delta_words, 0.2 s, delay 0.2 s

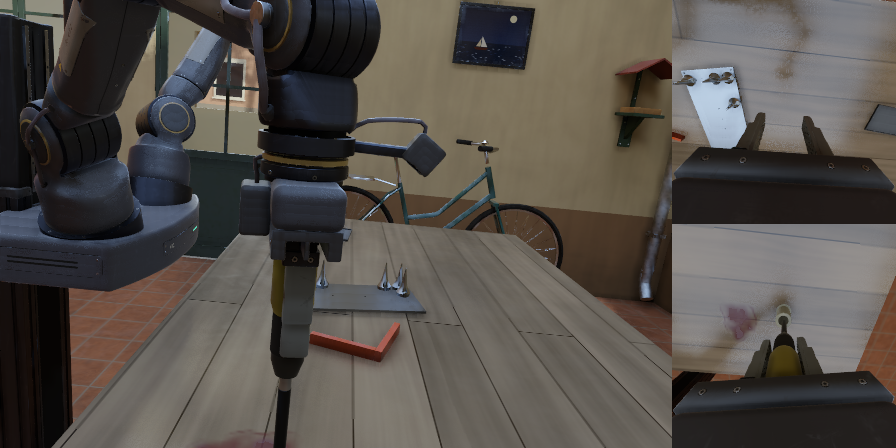R -18 173 364, 0 100 0, 15 0 -99, 35. L -49 195 1232, 0 100 0, 1 0 100, 50. Base. Camera 415, 2 23 97, 100 -9 0

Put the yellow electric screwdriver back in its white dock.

R right 1 down 66 away 1 tipaway 0 close 34 L right 0 B500500500
